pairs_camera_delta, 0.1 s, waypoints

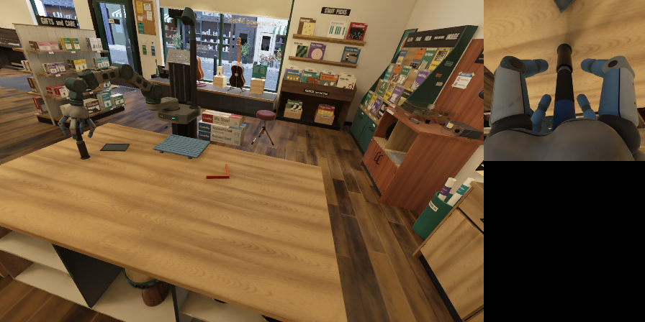R -921 -153 1135, -20 93 31, 35 36 -87, 84, tips 0 -51 157, 52 0 157, 0 51 157, -53 0 157. Base. Camera 695, 10 -85 -51

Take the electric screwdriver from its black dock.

position x=+0 y=+0 z=-1 rotation rx=-0.2 ry=-0.5 rz=-0.2 grip=-7 thumb thumb_x=+0 thumb_y=+6 thumb_z=+0 index index_x=-8 index_y=+0 index_z=+0 middle middle_x=+0 middle_y=-7 middle_z=+0 ring ring_x=+8 ring_y=+0 ring_z=+0
